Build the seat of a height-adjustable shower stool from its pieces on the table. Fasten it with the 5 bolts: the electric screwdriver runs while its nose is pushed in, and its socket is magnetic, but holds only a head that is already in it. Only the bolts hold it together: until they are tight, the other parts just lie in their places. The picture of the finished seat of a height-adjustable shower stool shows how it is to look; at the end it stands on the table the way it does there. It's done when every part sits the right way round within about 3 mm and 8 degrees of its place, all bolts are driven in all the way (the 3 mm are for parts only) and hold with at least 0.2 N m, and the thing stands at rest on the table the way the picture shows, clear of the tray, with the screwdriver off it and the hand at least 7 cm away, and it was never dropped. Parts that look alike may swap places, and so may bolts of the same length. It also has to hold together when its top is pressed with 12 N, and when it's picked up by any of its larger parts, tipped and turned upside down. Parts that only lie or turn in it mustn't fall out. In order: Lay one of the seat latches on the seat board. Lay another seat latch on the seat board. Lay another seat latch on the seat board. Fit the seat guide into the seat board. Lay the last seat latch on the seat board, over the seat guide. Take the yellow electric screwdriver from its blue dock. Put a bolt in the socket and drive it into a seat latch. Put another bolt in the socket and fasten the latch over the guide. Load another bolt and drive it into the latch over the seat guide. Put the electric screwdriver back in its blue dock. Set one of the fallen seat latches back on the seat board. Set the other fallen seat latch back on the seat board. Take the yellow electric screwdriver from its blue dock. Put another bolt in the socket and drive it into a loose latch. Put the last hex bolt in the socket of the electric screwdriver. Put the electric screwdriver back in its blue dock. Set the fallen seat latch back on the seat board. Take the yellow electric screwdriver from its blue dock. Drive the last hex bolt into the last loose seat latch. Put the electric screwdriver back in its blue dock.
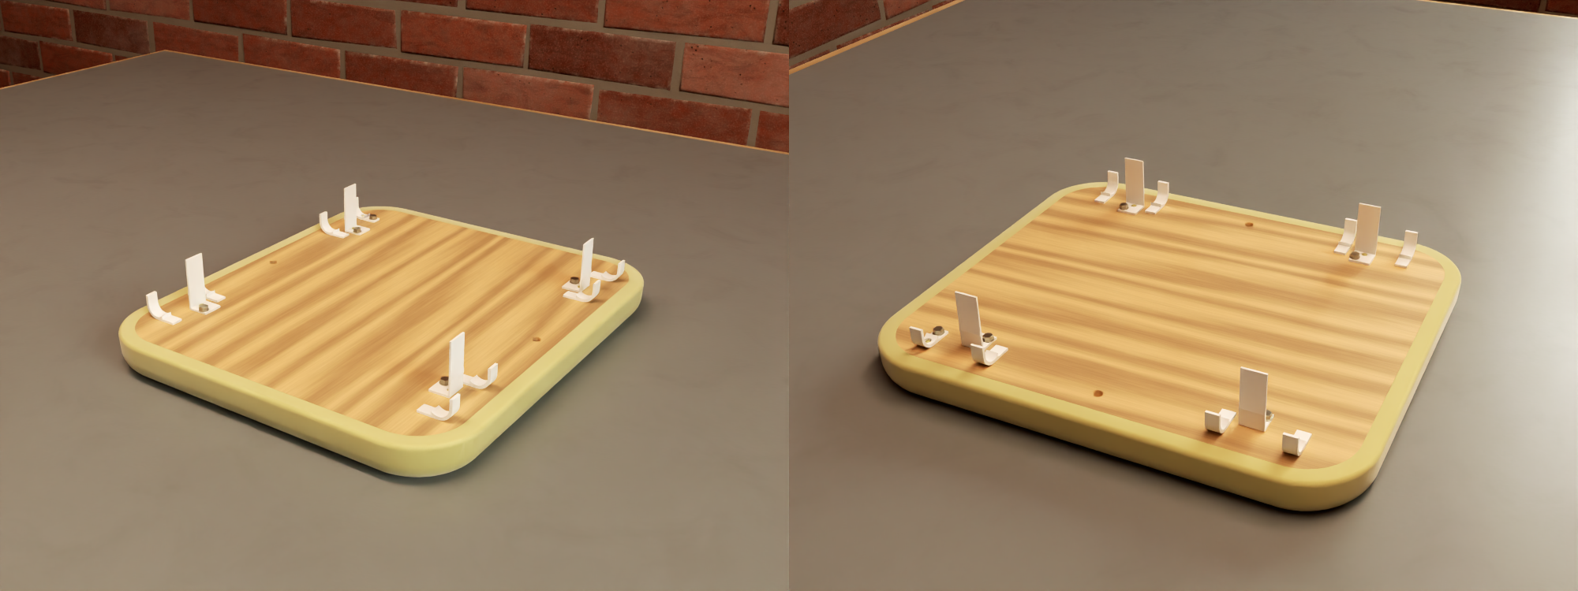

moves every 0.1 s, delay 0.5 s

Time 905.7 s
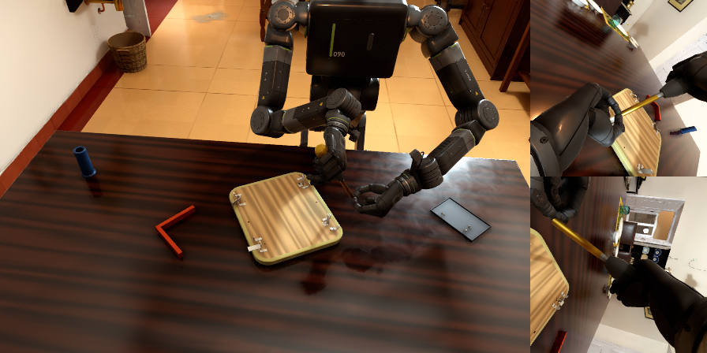C542 R529678439425552459544493410000t517558617i525547622m505542619r490539573l478537570e502690521 L560704448407524528523479595000t517460606i519448608m507455563r490457556l478458551e663682514

hold
hold
Lt504479484i504518485
L498497501t503483488i503515489r500499499
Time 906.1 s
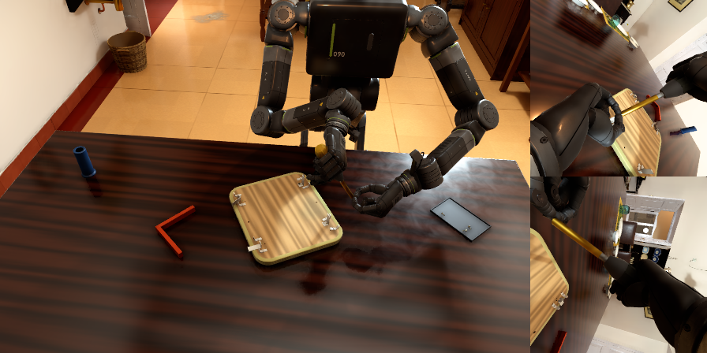C542 R529678439424551459543493410000t517559616i525547622m505542619r490539573l478537570e502690521 L560704448407524528523479595000t517460607i519448608m507455563r490457556l478458551e663683514

L498499501t502488492i502511493m500499499
L499500501t502491494i502508495
L499501500t501492495i501506496
L499501500t501494496i501505497
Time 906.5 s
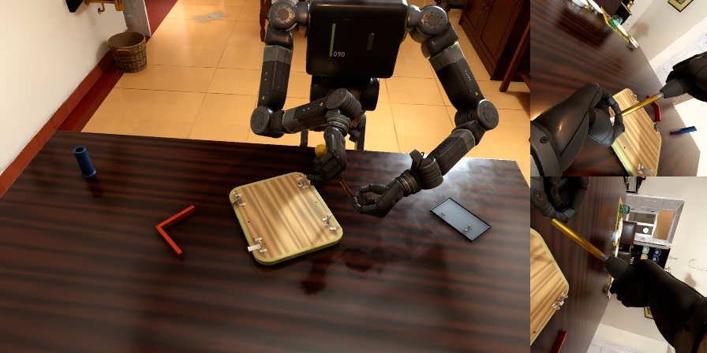C542 R529678439424551459543493410000t517559616i525547622m505542619r490539573l478537570e502690521 L560704448407524528523479595000t517460607i519449608m507455563r490457556l478458551e663683514

L500502501i501504497m500500501
L501503501t502495497i501503498
L502506501t501496497m500501501r500501501
L504508501i500502499m499501502l501501501
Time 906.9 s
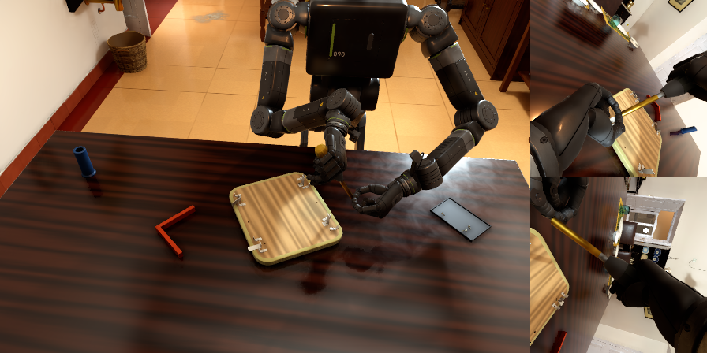C542 R529678439424551459543493410000t517559616i525547622m505542619r490539573l478537570e502690521 L560704448407524528523479595000t517460607i519449608m507454562r490456556l478458551e663683514

L505509502t500496498r500501502l501501502
L503505502m500500502
L500502502t500498499i501503498m500500502r500501502l500501502
Lm500500502
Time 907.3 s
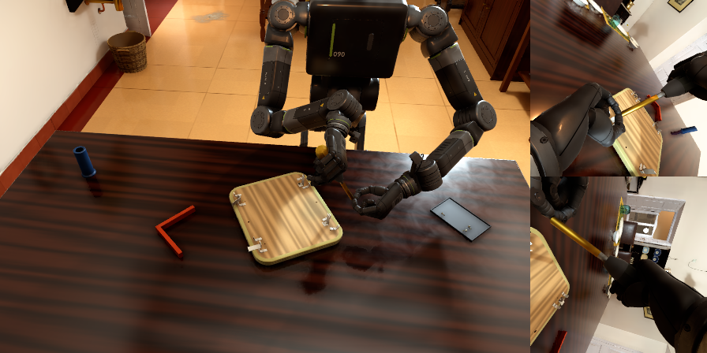C542 R529679439424551460543493410000t517559616i525547622m505542619r490539573l478537570e502690521 L560706448407524528523479595000t517461607i519448608m507454563r490456556l478458551e662684515

Lt500498499r500500501
Li500502499m500501502r500500501
Ll501500501
hold
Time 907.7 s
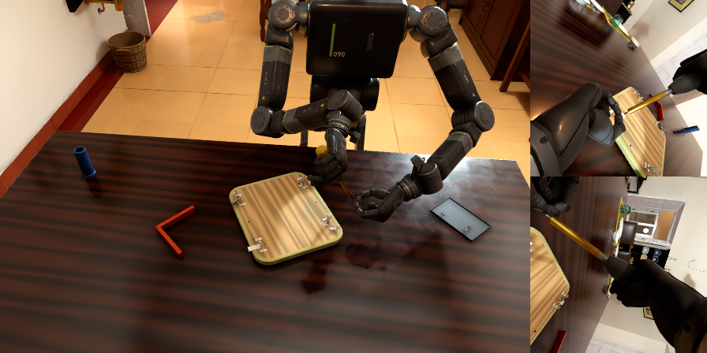C542 R529679439424550459544494410000t517559616i525547622m505542619r490539573l478537570e502690521 L562709448407524528523479595000t518460606i519449608m506455564r490458558l479459552e662686516

hold
hold
hold
hold
hold
Lr500500501
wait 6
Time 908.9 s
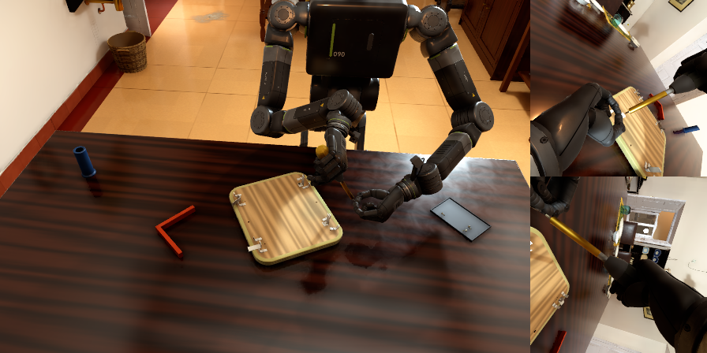C542 R529679439424550459544494410000t517559616i525547622m505542619r490539573l478537570e502690521 L561709448407524528523479595000t518460606i519449608m506457568r490458561l479460555e662686516

hold
hold
hold
hold
hold
hold
hold
hold
hold
hold
hold
hold
hold
hold
hold
hold
hold
hold
hold
hold
hold
hold
hold
hold
hold
Rt506507496
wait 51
R500498501499498500500
R502498500498494501500
R503498499497490503500i495491496e485499503 L500499501499500498500
R504498498496487505500e477496502 L500500501497502494500
R504497498496485505500i496491496 L500500501495503490500
R504498498496484505500t508508496i498491496 L500501501492504487500
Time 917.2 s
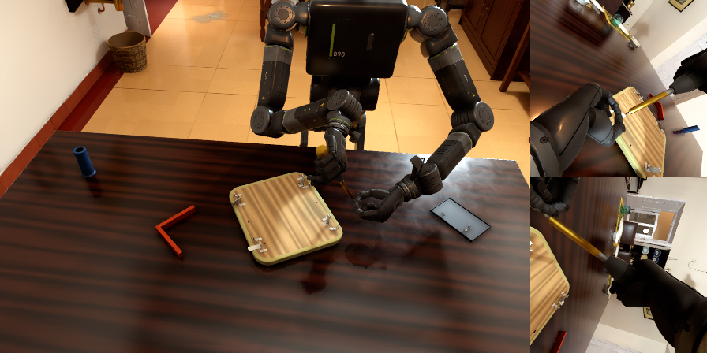C542 R529679439424550459544493410000t517559616i525547622m505542619r490539573l478537570e502690521 L561709448407524528523479595000t518460606i519449608m506457568r490458561l479460555e662686516

R504498499495484505500 L500502501491505486500
R504499498495484506500 L501502502491505485500
R503498498495484506500 L501502502491505484500
R503497498495484505500 L500502502491505484500
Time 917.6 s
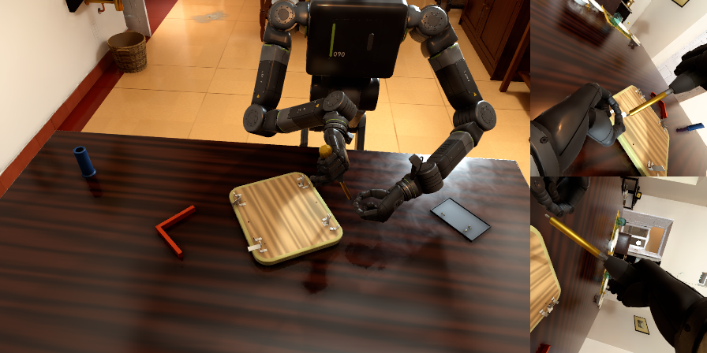C542 R531678438428543445558493419000t515559616i522548623m505540618r490539573l478537570e496690522 L562710448409530529524480595000t518460606i519449608m506457568r490458561l479460555e663684515

R503497498496484505500 L499502502491505484500
R504498497496484506500 L499502502491505485500e498488489
R504498497495484506500 L499502502491505485500
R503498497495484505500 L500502503491505485500
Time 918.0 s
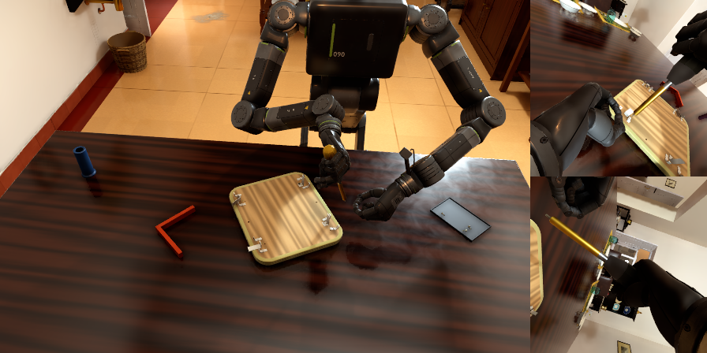C542 R533678436440532427575494435000t515559617i522548623m505541618r490539573l478537570e486689526 L562712449419552529526487596000t518460606i519449608m506457568r490458561l479460555e665678510

R503498497496484506500 L500502504491505484500
R503498497496484506500 L499503503491505484500
R503500497496484506500 L498503502491505485500
R503502496496485505500 L499503503491505485500
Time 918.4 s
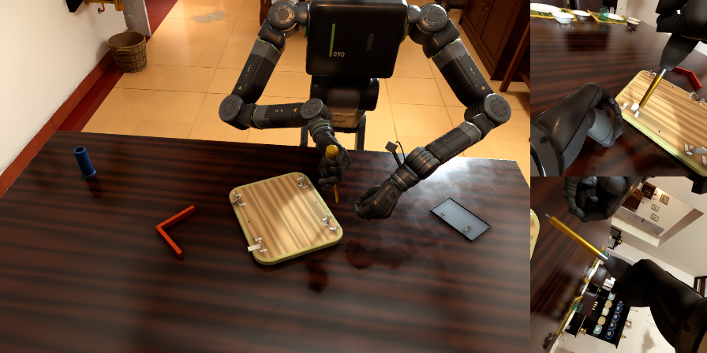C542 R535677433456522413589498454000t515559617i522548623m505541618r490539573l478537570e476685528 L563714449436572526531493595000t518460606i519449608m506457568r490458561l479460555e665673505

R503508497497487504500 L499502503491505485500
R502517498498492502500 L498503503491505485500
R500522500500497501500 L499504503490504484500
R501521501 L499504504491504484500
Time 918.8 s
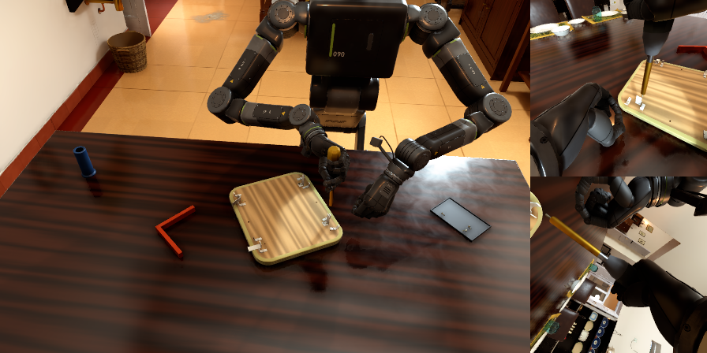C542 R538677431475512404597504476000t515559617i522548623m505541618r490539573l478537570e468679529 L563716449456587520537498593000t518460606i519449608m506457568r490458561l479460555e662670502

R501514502 L500504503491505485500
R501507502 L500504503491505485500
Rt508507496 L500505504491505485500e486495491
L499504504491505484500
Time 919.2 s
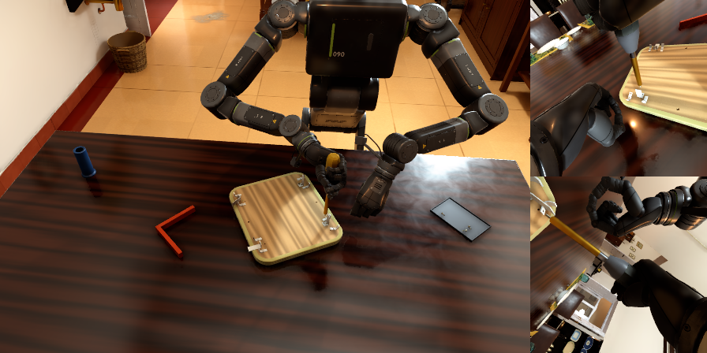C542 R539682430490506401599509490000t515559617i522548623m505541618r490539573l478537570e463675530 L564718450477597510543501590000t518460606i519449608m506457568r490458561l479460555e658669499

L499504503491505485500
L499505503491505485500
L500504502492504487500
L501503502494503490500
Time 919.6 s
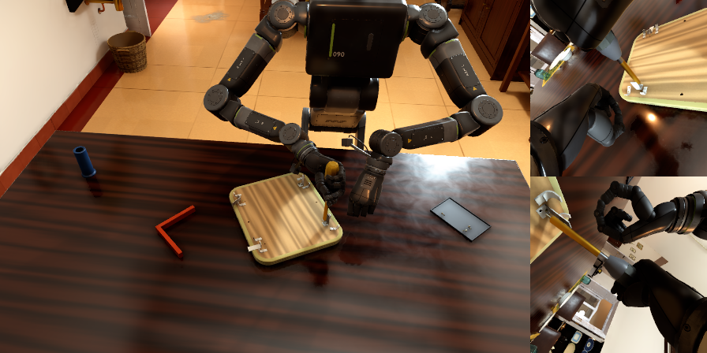C542 R539688430490507401599509491000t515559617i522548623m505541618r490539573l478537570e464679533 L564720450499600497550503587000t518460606i519449608m506457568r490458561l479460555e653668496

L501502502497502494500
L501500501
L500499500499500499500
hold
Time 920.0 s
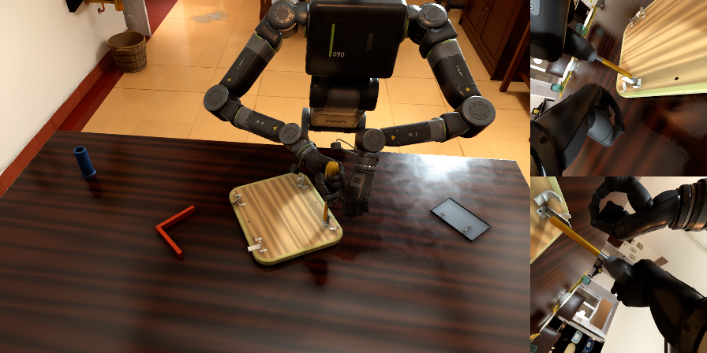C542 R539688430490507401599509491000t515559617i522548623m505541618r490539573l478537570e464679532 L564722451521596484556502583000t518460606i519449608m506457568r490458561l479460555e646667492

hold
hold
hold
hold
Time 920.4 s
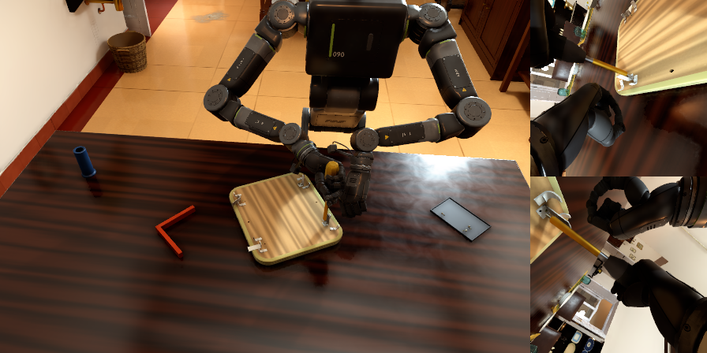C542 R539688430490507401599509491000t515559617i522548623m505541618r490539573l478537570e464679532 L565723451528594479558501581000t518460606i519449608m506457568r490458561l479460555e643667492

hold
hold
hold
hold
hold
hold
hold
hold
hold
Rt507507497
hold
hold
Ri498490495
hold
hold
hold
hold
Rt507507496
hold
hold
hold
hold
Ri498490496
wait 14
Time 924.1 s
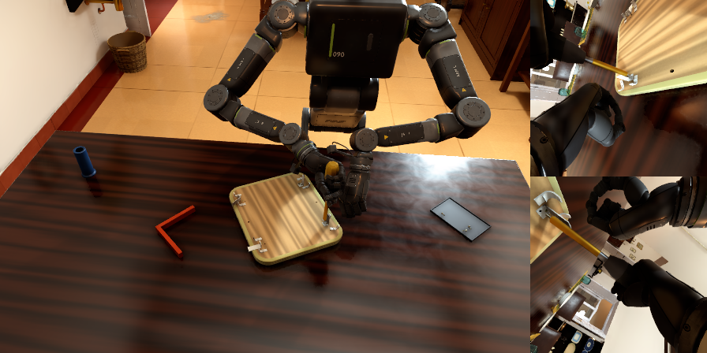C542 R539688430490507401599509491000t514559617i521549623m505540618r490539573l478537570e464679532 L564723451528594479558501581000t518460606i519449608m506457568r490458561l479460555e643667492

hold
Rt507507497
hold
hold
Rm500501501
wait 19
Ri499489495
hold
Rt506506497
hold
Rt504506497
hold
hold
hold
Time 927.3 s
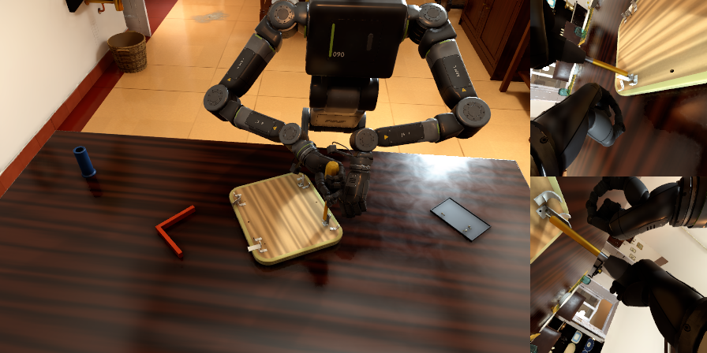C542 R539688430490507401599509491000t516559617i524548623m505541619r490539573l479537570e464679532 L564723451528594479558501581000t518460606i519449608m506457568r490458561l479460555e643667492

hold
hold
hold
hold
Ri495490495
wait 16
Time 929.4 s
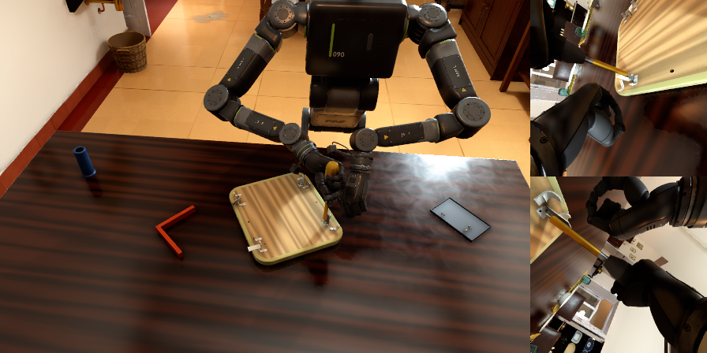C542 R539688430490507401599509491000t515559617i522548623m505541618r490539573l478537570e464679532 L564723451528594479558501581000t518460606i519449608m506457568r490458561l479460555e643667492

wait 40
R501500503499500501500
R500501504498500501500
hold
hold
hold
hold
hold
hold
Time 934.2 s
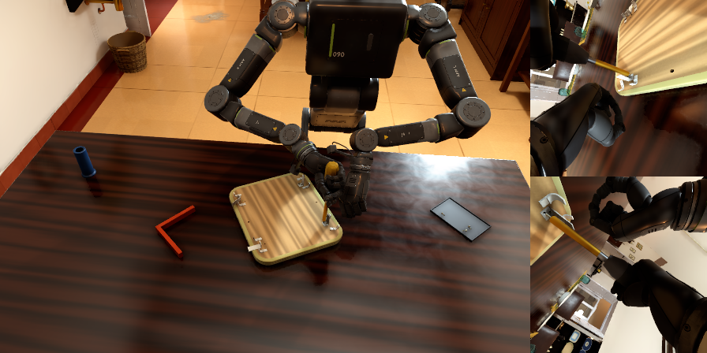C542 R539689431490505401599510490000t515559617i522548623m505541618r490539573l478537570e465680534 L564723451528594479558501581000t518460606i519449608m506457568r490458561l479460555e643667492

hold
hold
hold
hold
hold
hold
hold
hold
hold
hold
hold
hold
hold
hold
hold
hold
hold
hold
hold
hold
hold
Rt505506497
hold
hold
hold
hold
hold
hold
hold
hold
hold
hold
Ri498490496
hold
hold
Ri497490495
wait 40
R502499501
hold
R501499502
R500499502
R500500501
hold
R501500501
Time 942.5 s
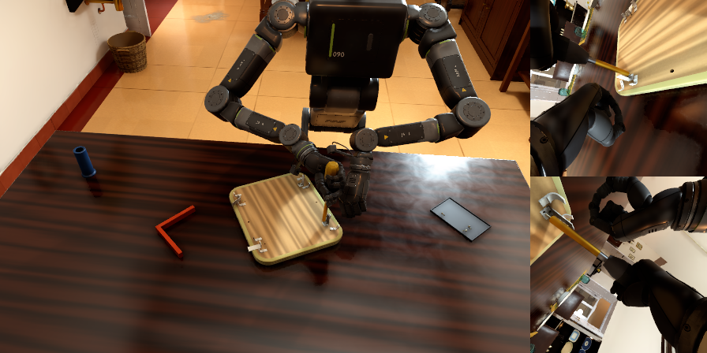C542 R539689431490504401599510490000t515559617i523548623m505541619r490539573l478537570e465681534 L564723451528594479558501581000t518460606i519449608m506457568r490458561l479460555e643667492

hold
R500500501
hold
R500500501
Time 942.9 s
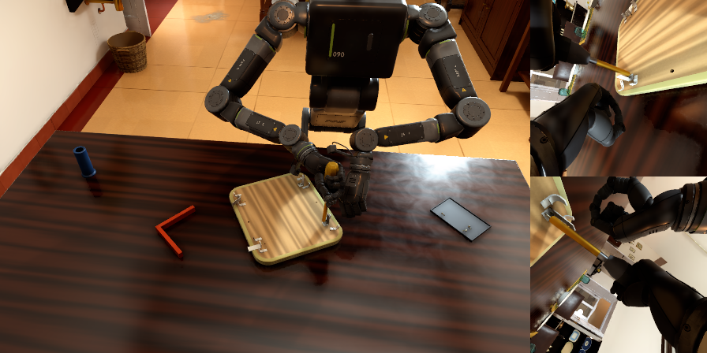C542 R539689431490505401599510490000t515559617i523548623m505541619r490539573l478537570e465681534 L564723451528594479558501581000t518460606i519449608m506457568r490458561l479460555e643667492

hold
R501499501
hold
hold
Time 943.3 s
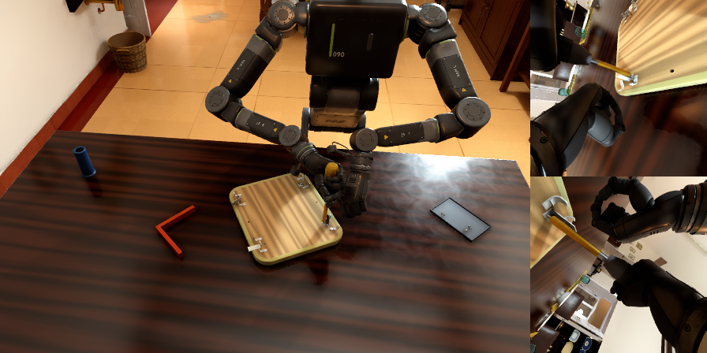C542 R539690431490505401599510490000t515559617i523548623m505541619r490539573l478537570e465681534 L564723451528594479558501581000t518460606i519449608m506457568r490458561l479460555e643667492

hold
hold
hold
hold
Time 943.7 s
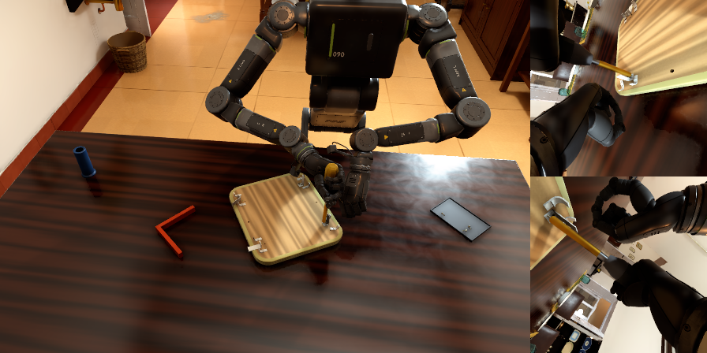C542 R539690431490504401599510490000t515559617i523548623m505541619r490539573l478537570e465682535 L564723451528594479558501581000t518460606i519449608m506457568r490458561l479460555e643667492

R500499501
hold
R501500501
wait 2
R500499501
